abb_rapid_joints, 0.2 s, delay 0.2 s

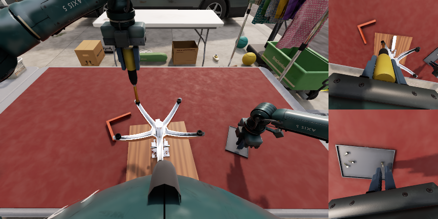R joints 65 61 -95 96 -107 65 135, 422 -333 40, 0 -1 -100, -99 10 0, 9. L joints 96 22 -77 75 -88 107 53, 527 109 365, -1 0 -100, -1 -100 0, 34. Torso joints 438. Base. Head 0 47. Camera 108 0 606, 68 0 -73, 0 -100 0
T_ROB_R: MoveAbsJ [64.8,60.5,-94.8,96.1,-106.7,65.2,135.5], vmax, fine, tool0;
T_ROB_R: g_MoveTo 9.0;
T_ROB_L: MoveAbsJ [95.9,22.1,-76.9,74.6,-88.4,106.7,53.3], vmax, fine, tool0;
T_ROB_L: g_MoveTo 34.4;
Set_torso [438.3];
Set_base [0.0,0.0,0.0];
Set_head [0.1,47.1];

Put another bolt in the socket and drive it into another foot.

T_ROB_R: MoveAbsJ [64.4,60.1,-94.9,95.3,-106.8,64.8,135.3], vmax, fine, tool0;
T_ROB_R: g_MoveTo 9.5;
T_ROB_L: MoveAbsJ [97.1,22.1,-78.1,74.2,-87.2,106.1,53.1], vmax, fine, tool0;
T_ROB_L: g_MoveTo 0.0;
Set_torso [436.2];
Set_base [0.0,0.1,0.0];
